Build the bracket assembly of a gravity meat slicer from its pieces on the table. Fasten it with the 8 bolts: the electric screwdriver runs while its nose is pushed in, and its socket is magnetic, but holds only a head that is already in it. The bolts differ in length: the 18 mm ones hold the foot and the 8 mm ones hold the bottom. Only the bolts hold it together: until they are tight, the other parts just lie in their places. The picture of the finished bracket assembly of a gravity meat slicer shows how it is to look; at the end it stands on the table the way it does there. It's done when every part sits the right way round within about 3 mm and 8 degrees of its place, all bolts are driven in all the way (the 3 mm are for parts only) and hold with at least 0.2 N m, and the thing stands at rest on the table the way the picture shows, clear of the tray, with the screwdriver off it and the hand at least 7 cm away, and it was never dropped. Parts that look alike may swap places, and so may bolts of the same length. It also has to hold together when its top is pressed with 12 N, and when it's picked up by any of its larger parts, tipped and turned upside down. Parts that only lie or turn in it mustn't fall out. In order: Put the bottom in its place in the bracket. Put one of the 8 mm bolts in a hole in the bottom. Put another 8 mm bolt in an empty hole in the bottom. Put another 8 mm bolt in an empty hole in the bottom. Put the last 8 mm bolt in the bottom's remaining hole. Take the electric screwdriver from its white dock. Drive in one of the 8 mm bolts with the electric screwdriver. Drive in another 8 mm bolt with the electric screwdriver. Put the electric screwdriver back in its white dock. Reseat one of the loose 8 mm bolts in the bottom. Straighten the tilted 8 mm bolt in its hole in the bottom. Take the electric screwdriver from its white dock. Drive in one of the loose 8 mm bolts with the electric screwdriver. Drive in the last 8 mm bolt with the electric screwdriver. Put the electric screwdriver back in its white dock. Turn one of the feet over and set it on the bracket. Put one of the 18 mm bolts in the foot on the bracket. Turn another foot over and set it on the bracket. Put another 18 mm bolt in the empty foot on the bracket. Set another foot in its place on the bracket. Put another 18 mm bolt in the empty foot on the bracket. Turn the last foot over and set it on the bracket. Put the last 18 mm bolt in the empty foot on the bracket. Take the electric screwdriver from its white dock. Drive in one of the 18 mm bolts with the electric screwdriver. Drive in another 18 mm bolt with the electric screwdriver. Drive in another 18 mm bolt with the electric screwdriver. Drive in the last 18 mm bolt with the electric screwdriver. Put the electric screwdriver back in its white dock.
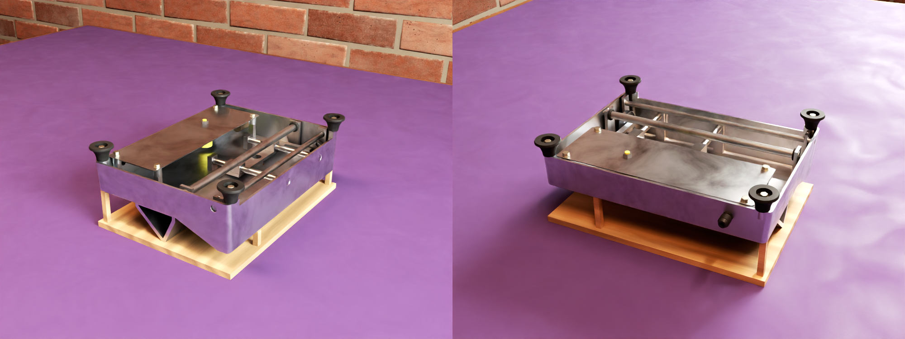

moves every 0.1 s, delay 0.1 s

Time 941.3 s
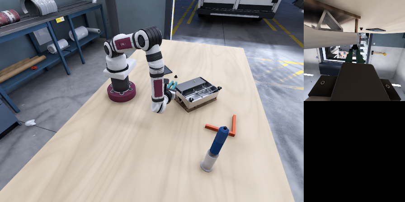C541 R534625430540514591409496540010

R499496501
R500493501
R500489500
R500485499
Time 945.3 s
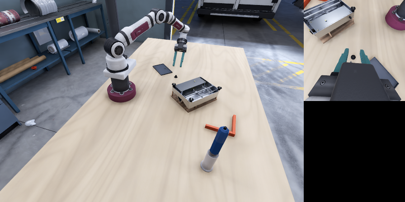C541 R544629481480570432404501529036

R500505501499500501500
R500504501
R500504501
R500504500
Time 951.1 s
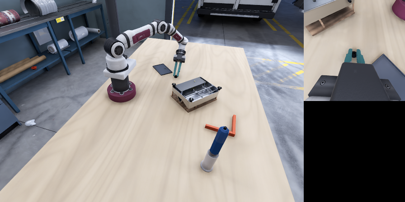C541 R543647479479569431404500529014

hold
R500498500502499499500
R500496500505499499500
R500494500510499498500
R500493500515498498500
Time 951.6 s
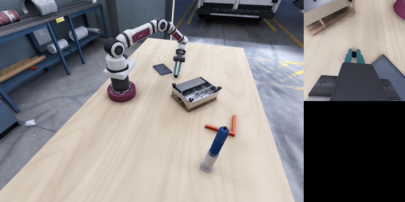C541 R543646479481573434404500528014

R499492500517498497500
R500493501518498497500
R500494502518498497500
R500496502518498497500
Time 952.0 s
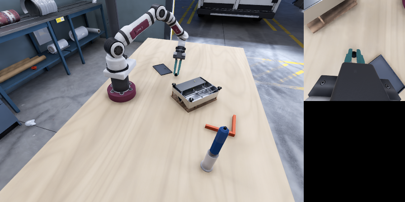C541 R544643480486588454403498525013

R501497502518498497500
R501498501518498498500
R500499501518498498500
R500499501518498497500
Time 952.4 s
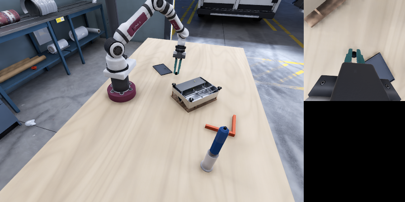C541 R544642481491597478402496521013

R500499501518498497500
R500500501518498497500
R500501500518498497500
R500501500518497497500
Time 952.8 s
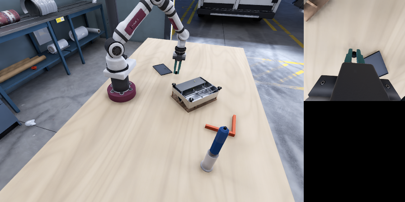C541 R544642481495600500402495517013

R500502500517497497500
R500502501517498497500
R501502501518498497500
R502502501518498497500
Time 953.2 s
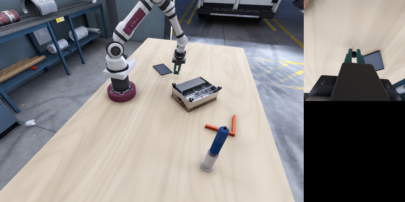C541 R544643481499597525401496513013

R502503500518498497500
R501504500518498497500
R500505501518497497500
R500505501518497496500
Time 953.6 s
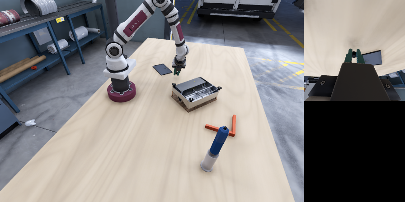C541 R544645481502587548400497509013

R501505501516498496500
R500505500513499497500
R500504500509499498500
R500504500505499499500
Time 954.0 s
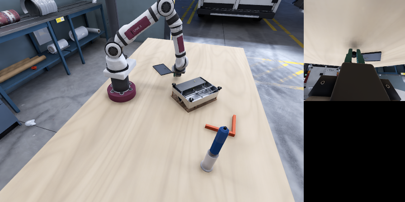C541 R544647481504573568400500506013

R500503500502499500500
R500501500501500500500
hold
hold
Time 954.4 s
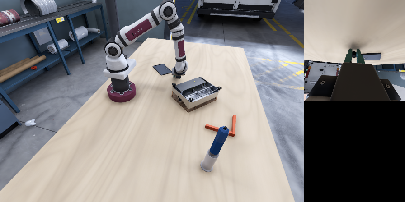C541 R544648481504571571400500505013

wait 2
R499501500
hold
R500502500
hold
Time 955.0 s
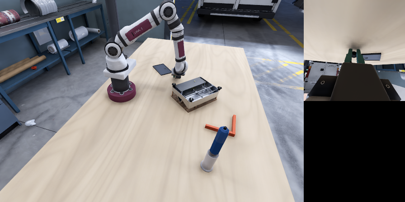C541 R544648481504570571400500505013

R500502500
hold
hold
hold
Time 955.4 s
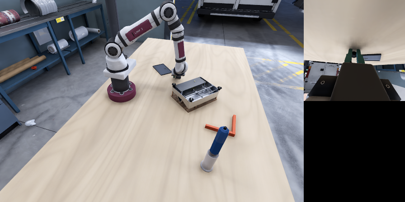C541 R544649481504570571400500505013

R500501500
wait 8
R500501500500500500522
hold
hold
hold
R499501500
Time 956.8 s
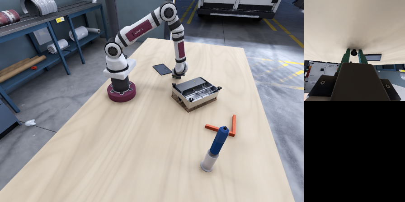C541 R544649481504570571400500505033

hold
hold
R500499500
hold
hold
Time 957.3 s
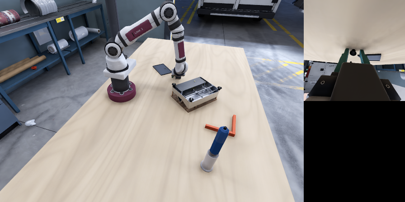C541 R544649481504570571400500505035

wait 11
R500500500499500500503
R500499500496500500500
R500498500492500501500
R500498501487501502500
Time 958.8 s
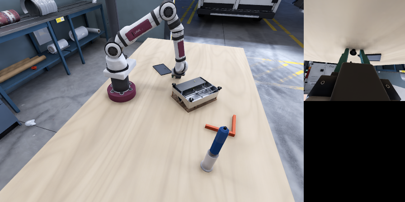C541 R544649481504572569400501505035

R500499501483502502495
R500499501481502502500
R501500501480501502500
R502500502480501502500
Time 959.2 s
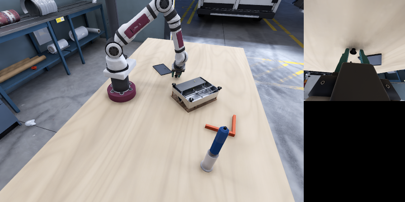C541 R544648481503586552400499507033

R501500501481502502500
R502499501481502501500
R502499501481502502500
R501500501481502502500
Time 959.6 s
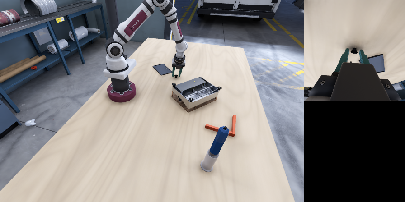C541 R545648482502597526400499509033

R500501500481502502500
R500501500480502502500
R500501501480502501500
R501502501480502501500
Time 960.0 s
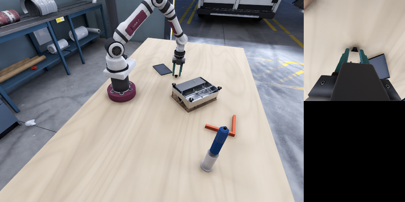C541 R545648483499600499401499512033

R502502500481502501500
R501502500484502501500
R500502501489501501500
R500501501493500501500
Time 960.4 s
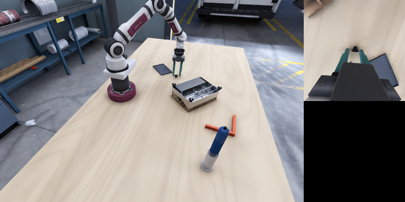C541 R545649483497596473401501515033

R500501500495500500500
hold
hold
hold
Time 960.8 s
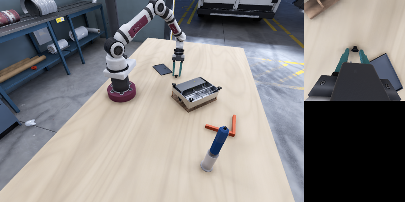C541 R545649483496594465401501515033

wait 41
R499500500
R499500500500499500500
R499500500
R499500499500499500500
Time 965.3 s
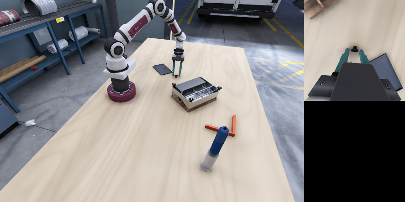C541 R545649483496594466401501514033

R499499499
hold
R500500499
hold
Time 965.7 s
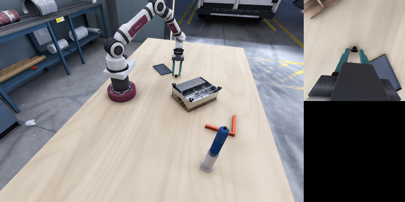C541 R545649483497594466401501513033

hold
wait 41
R500499501
R500499501500499500494
hold
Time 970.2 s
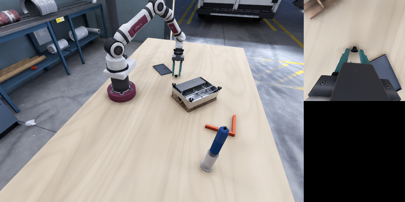C541 R545649483497594466401501513033

hold
R501500500500500500494
hold
R500500500500500500494
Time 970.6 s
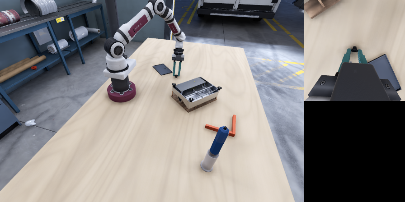C541 R545649483497594466401501513023

hold
R500500500500500500494
R500499500
R500494500
R500490500
R501490500
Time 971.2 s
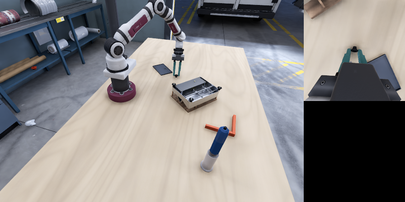C541 R545648483497594466401502513023

R501491500
R501491500
R500492500
hold
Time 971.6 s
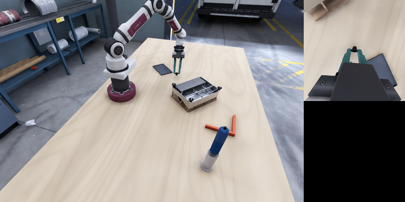C541 R545643483497594466401501513023

hold
hold
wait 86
R500494499
R501484499501500500500
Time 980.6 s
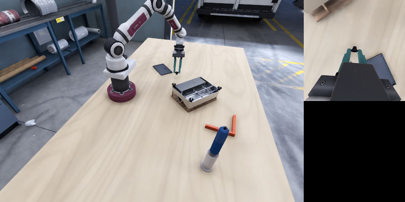C541 R545643483497594466401501513023

R504479495505500500500
R510481490510499500500
R515485485515498500500
R519488484518498499500
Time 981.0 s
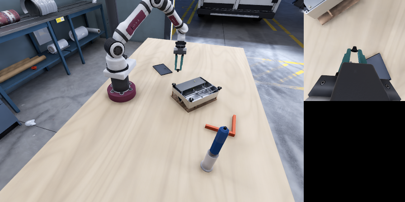C541 R547635481498596473401501512023

R521489484519498498500
R521489484519497498500
R521489484520497498500
R521490484520497499500
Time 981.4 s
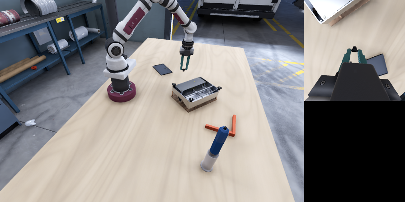C541 R557630473500600503400500508023

R521490484519497499500
R520491484519497498500
R520491484520497498500
R520491482520497498500
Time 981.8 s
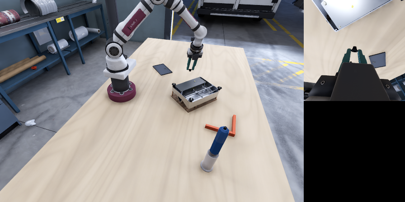C541 R564626467501596528400499504023

R519490481520498498500
R519491481520498498500
R518492483518497498500
R516493486515498499500
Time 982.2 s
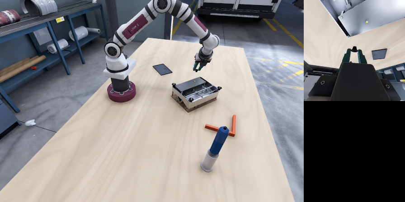C541 R573622459501582557400501500023

R513498490511499499500
R509506493508499499500
R505511495
R502511497502500500500
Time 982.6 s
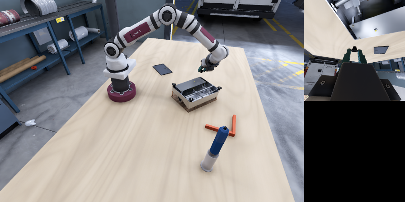C541 R578622455500573568400502498023

R501509499
R500506501
R499504501
R499504500
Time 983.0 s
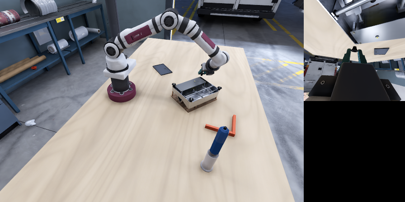C541 R578625454500572570400502498023

R500503500
R500502500
hold
R499501500
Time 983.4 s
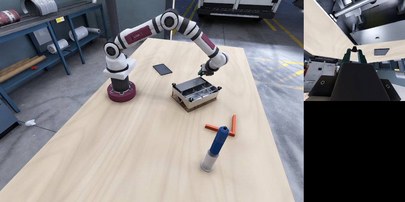C541 R578627455500572569400502498023

hold
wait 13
R499501501
R498503501
R498503501
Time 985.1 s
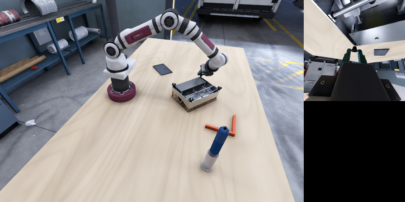C541 R578627455500572569400502498023

R499502501
hold
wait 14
R499501500
R499501500501500500500
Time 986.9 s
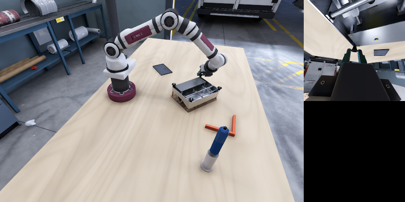C541 R577628455500572569400502498023

R499502500
R500503500
hold
R500502500
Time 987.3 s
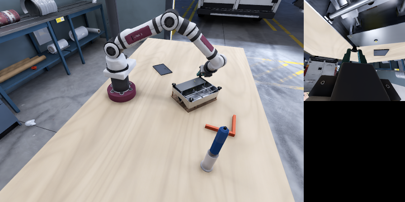C541 R577629455500571570400502498023

hold
R500501500
hold
hold
R500500500
hold
hold
R500501500
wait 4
R500501500500500500515
R500501500500500500509
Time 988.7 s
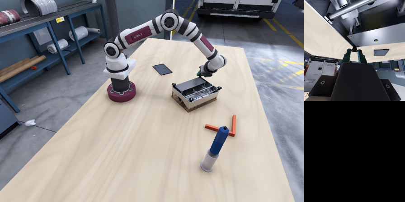C541 R577629455500571570400502498023

hold
hold
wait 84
R500499500
R500497499
